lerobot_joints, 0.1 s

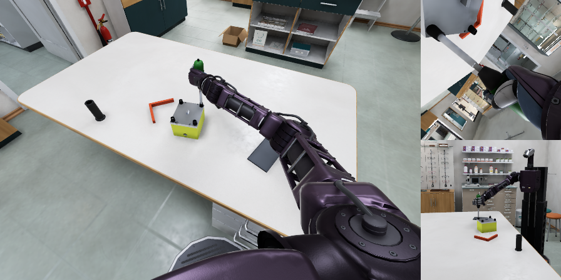R joints 53 31 -55 74 -3 -27 -29, 732 -185 992, 87 -48 -14, 47 88 -11, 0, tips 13 34 101, 18 38 104, 4 32 102, -10 38 102, -24 40 91. Torso joints 685. Base. Head -18 54. Camera 121 -25 1396, 56 -18 -81, -31 -95 0
{"j1.pos": 53.3, "j2.pos": 31.2, "j3.pos": -54.7, "j4.pos": 73.9, "j5.pos": -2.6, "j6.pos": -27.1, "j7.pos": -29.4, "grip.pos": 0, "thumb_x.pos": 12.7, "thumb_y.pos": 34.1, "thumb_z.pos": 101.2, "index_x.pos": 17.5, "index_y.pos": 37.7, "index_z.pos": 103.7, "middle_x.pos": 4.2, "middle_y.pos": 31.7, "middle_z.pos": 101.8, "ring_x.pos": -10.1, "ring_y.pos": 38.2, "ring_z.pos": 102.2, "little_x.pos": -24.1, "little_y.pos": 40.3, "little_z.pos": 91.1, "t1.pos": 684.5, "forward.pos": 0.0, "left.pos": 0.0, "turn_left.pos": 0.0, "pan.pos": -18.1, "tilt.pos": 53.9}

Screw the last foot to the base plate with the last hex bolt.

{"j1.pos": 53.8, "j2.pos": 31.9, "j3.pos": -55.0, "j4.pos": 75.3, "j5.pos": -1.6, "j6.pos": -28.1, "j7.pos": -29.6, "grip.pos": 0, "thumb_x.pos": 17.9, "thumb_y.pos": 64.5, "thumb_z.pos": 83.9, "index_x.pos": 13.5, "index_y.pos": 9.5, "index_z.pos": 82.7, "middle_x.pos": 4.9, "middle_y.pos": 24.8, "middle_z.pos": 96.7, "ring_x.pos": -10.1, "ring_y.pos": 38.8, "ring_z.pos": 102.2, "little_x.pos": -24.8, "little_y.pos": 37.0, "little_z.pos": 89.9, "t1.pos": 684.6, "forward.pos": 0.0, "left.pos": -0.2, "turn_left.pos": 0.0, "pan.pos": -18.1, "tilt.pos": 53.9}
